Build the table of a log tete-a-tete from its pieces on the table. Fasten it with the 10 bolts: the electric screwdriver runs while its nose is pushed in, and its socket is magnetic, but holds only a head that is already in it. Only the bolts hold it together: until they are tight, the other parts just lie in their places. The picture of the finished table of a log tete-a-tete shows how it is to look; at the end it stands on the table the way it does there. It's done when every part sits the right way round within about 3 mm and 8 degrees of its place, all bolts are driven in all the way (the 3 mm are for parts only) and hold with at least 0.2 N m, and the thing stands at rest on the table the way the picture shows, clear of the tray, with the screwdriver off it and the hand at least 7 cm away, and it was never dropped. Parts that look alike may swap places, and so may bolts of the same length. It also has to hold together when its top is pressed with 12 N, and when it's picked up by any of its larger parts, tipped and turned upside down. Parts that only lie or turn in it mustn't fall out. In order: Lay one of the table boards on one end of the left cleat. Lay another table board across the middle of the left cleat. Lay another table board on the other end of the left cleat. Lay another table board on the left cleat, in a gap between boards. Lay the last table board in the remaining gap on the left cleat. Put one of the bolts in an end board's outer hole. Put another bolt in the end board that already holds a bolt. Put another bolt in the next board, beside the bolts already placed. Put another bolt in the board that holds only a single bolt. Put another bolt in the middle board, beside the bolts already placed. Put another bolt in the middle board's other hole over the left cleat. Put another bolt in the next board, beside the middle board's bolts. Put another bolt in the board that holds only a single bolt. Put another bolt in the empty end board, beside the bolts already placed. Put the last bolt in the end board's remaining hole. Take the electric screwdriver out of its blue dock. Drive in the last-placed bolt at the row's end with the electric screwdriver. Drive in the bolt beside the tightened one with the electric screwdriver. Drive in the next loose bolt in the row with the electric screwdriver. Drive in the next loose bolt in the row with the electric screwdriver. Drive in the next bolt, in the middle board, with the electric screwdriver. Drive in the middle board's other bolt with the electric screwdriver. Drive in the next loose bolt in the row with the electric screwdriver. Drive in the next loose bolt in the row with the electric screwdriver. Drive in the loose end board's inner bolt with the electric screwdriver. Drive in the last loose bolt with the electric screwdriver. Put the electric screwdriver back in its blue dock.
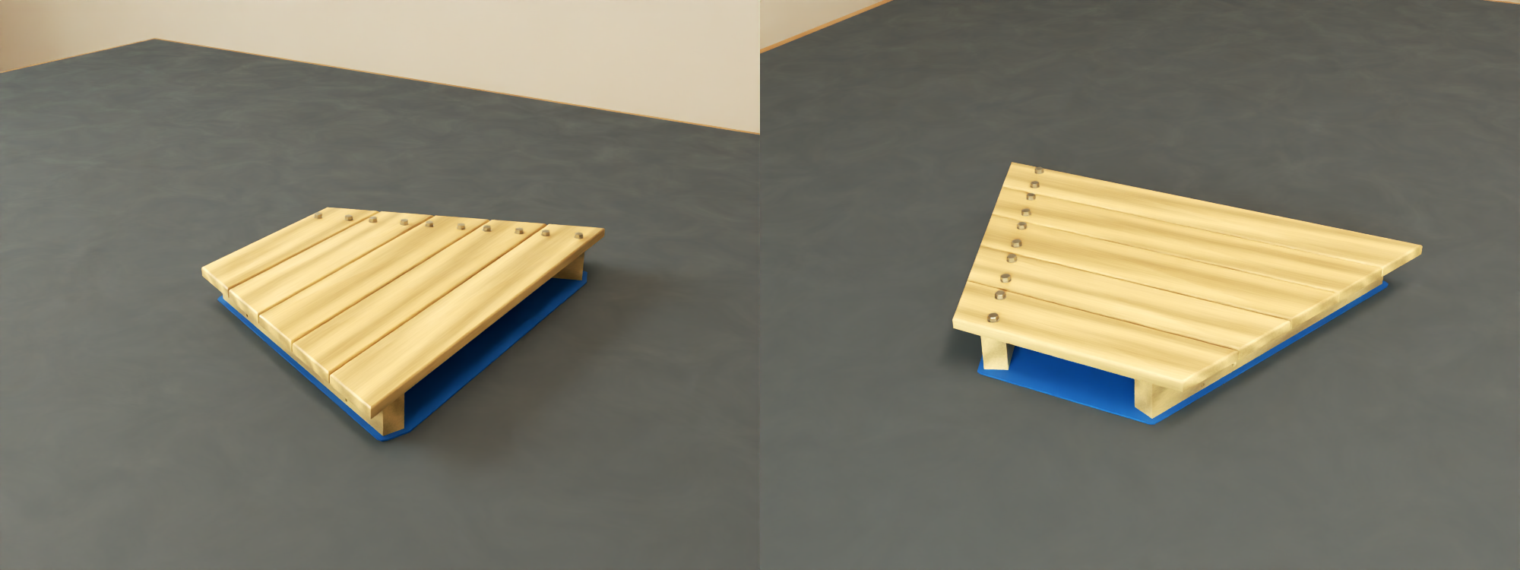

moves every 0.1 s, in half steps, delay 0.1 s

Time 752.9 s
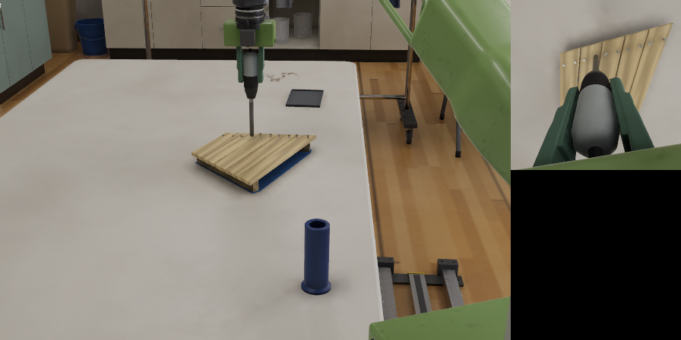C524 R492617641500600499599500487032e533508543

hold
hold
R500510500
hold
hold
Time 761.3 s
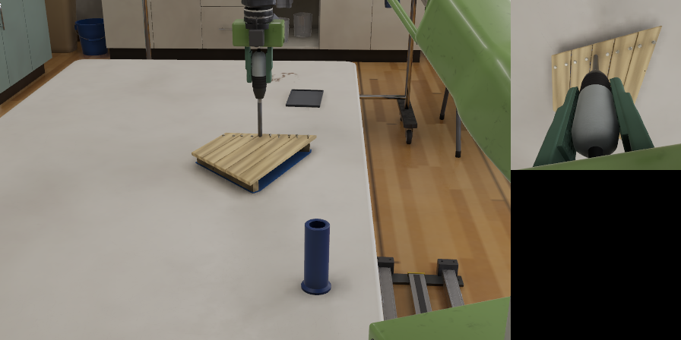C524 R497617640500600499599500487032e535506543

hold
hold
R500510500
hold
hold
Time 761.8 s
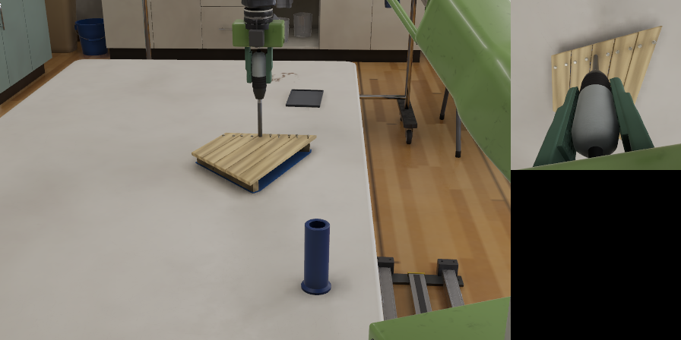C524 R497617640500600499599500487032e535506543

hold
hold
hold
hold
hold
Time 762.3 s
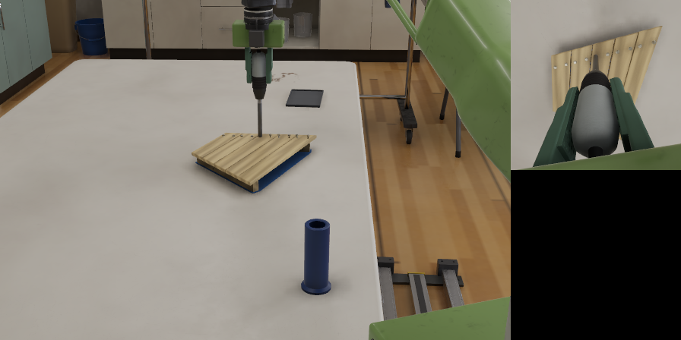C524 R497617640500600499599500487032e535506543

hold
hold
hold
hold
hold
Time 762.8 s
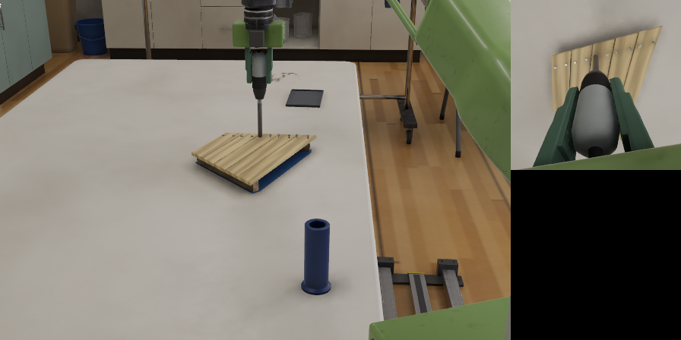C524 R497617640500600499599500487032e535506543

hold
R498500500
R498484502
R504474501
R516470499
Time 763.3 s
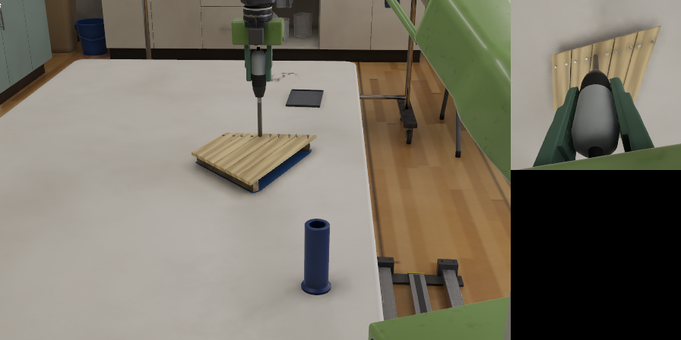C524 R497616640501600499599499487032e535506543

R520476497
R512490498
hold
hold
hold
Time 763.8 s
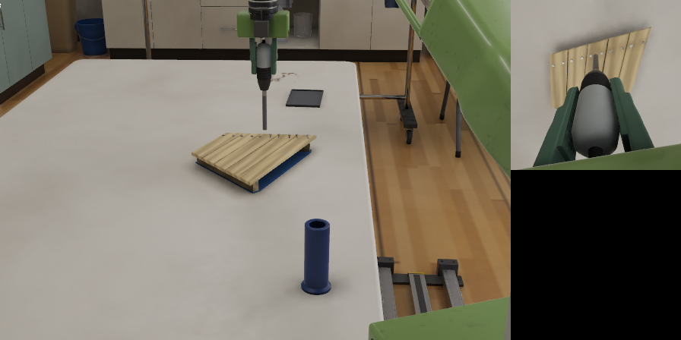C524 R500612640500600499599500487032e538503541

hold
hold
hold
hold
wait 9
R510500498
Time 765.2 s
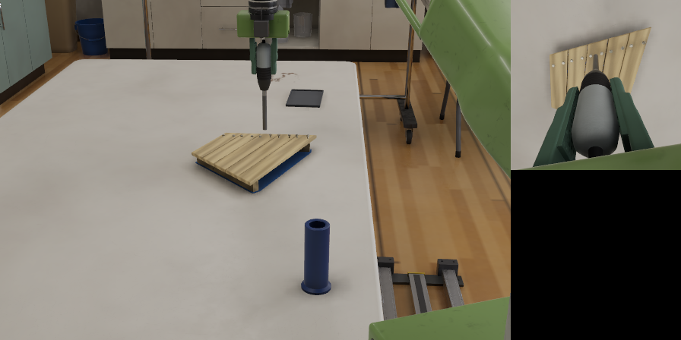C524 R500612640500600499599500486032e538503541

R518502497
R518504497
R510508498
R504512499
R502512500
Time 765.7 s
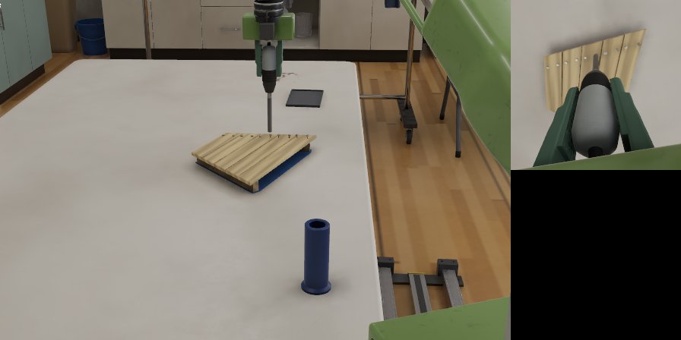C524 R503614639500600499599500486032e539502541

R500510500
R500510500
R500516500
R500516500
R500514500
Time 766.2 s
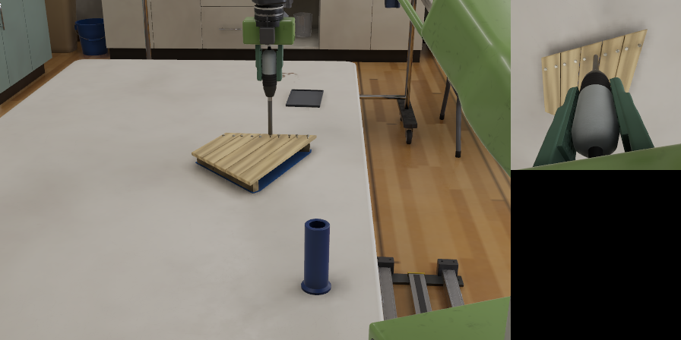C524 R503616639501600499599499487032e539503542

hold
R500508502
hold
hold
hold
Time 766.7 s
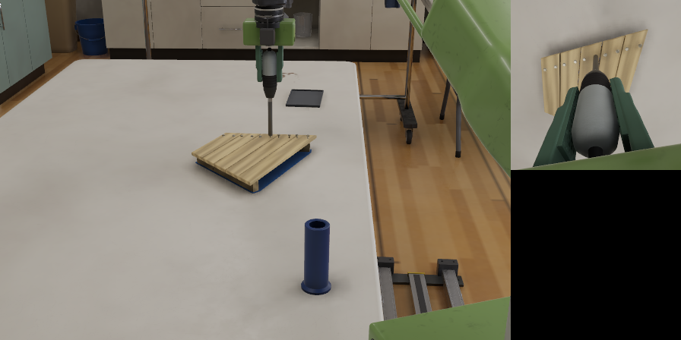C524 R503617639500600499599500486032e539503542

hold
hold
hold
hold
R500508500
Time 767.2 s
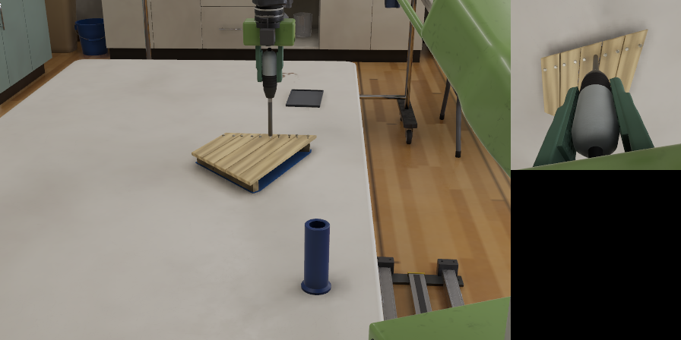C524 R503617639500600499599500486032e539503542

hold
hold
hold
hold
hold
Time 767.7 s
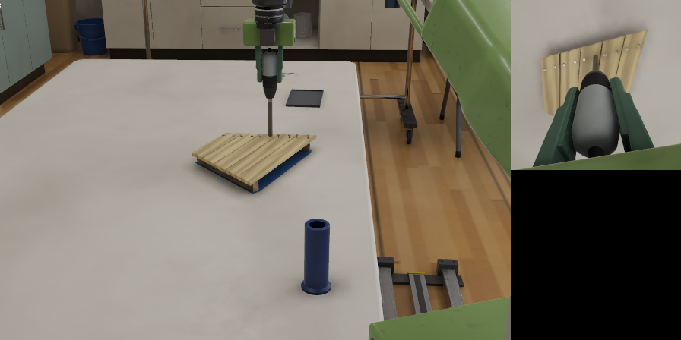C524 R503617639500600499599500486032e539503542

hold
R500508500
hold
R500508502
hold
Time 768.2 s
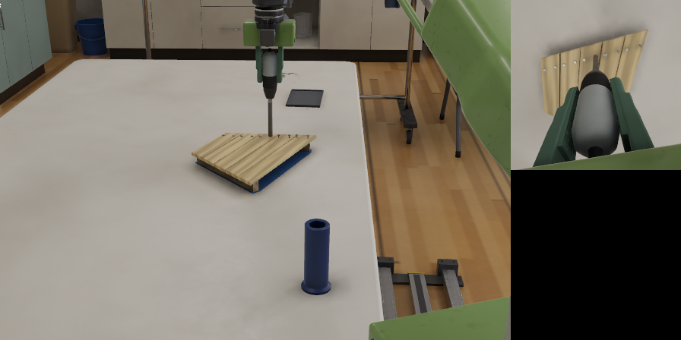C524 R503617639500600499599500487032e539503542

hold
R500508500
hold
R500508500
R500508500
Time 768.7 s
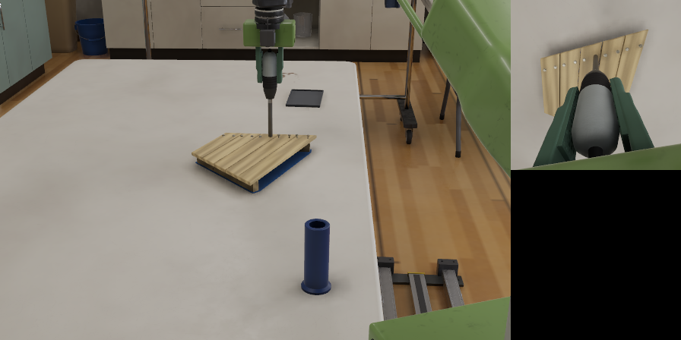C524 R503617639500600499599500486032e539503542

hold
hold
hold
hold
R500508500
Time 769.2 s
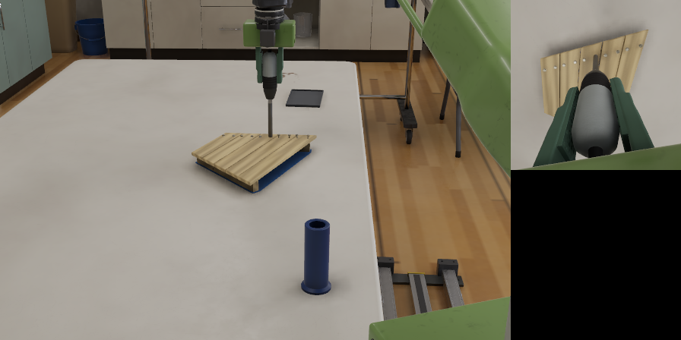C524 R503617639500600499599500486032e539503542

hold
hold
R500508502
hold
R500508500
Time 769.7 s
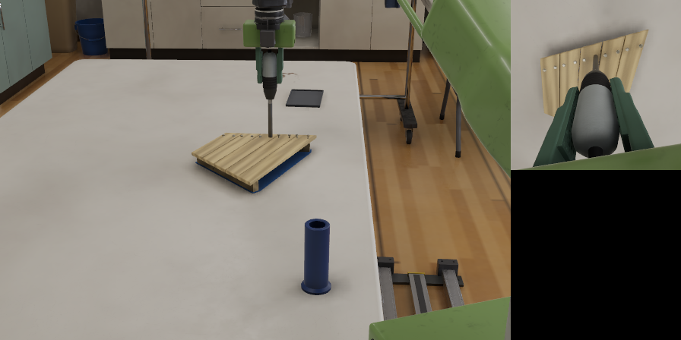C524 R503618639500600499599500486032e539504543

hold
hold
hold
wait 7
R500500500
R498484500
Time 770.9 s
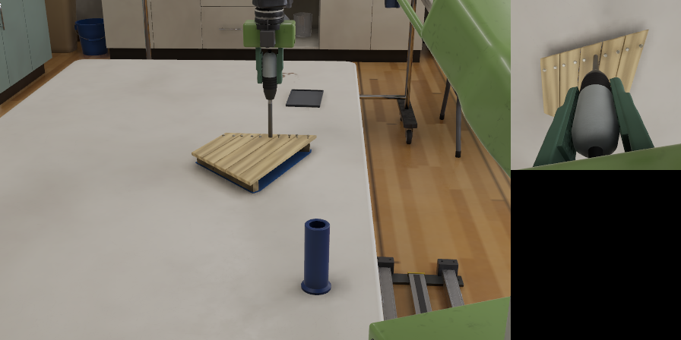C524 R503617639500600499599500487032e539504542

R502474500
R508470499
R512476500
R506490501
hold
